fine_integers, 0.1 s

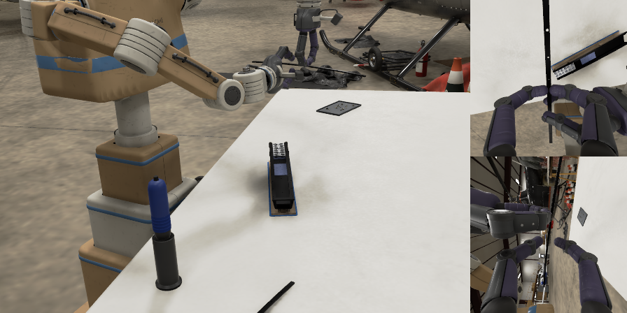R 449 125 269, -1 100 0, 2 0 -100, 18, tips 0 -17 146, 0 17 146. L 493 128 266, -3 -1 -100, 1 -100 1, 1, tips 0 10 130, 0 -8 130. Base. Camera 1002 -1116 558, -48 80 -37, 87 49 -6
44917,12461,26900,-15736,-250,-141,1756,0,-1734,14635,0,1682,14629,49252,12812,26599,31350,129,-503,145,0,961,12964,0,-844,13001,0,0,0

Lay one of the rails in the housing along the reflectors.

45010,10498,26940,-15733,-250,-142,1860,0,-1832,14635,0,1788,14627,49254,12864,26596,31350,127,-501,45,0,793,12932,0,-567,12887,2,7,5
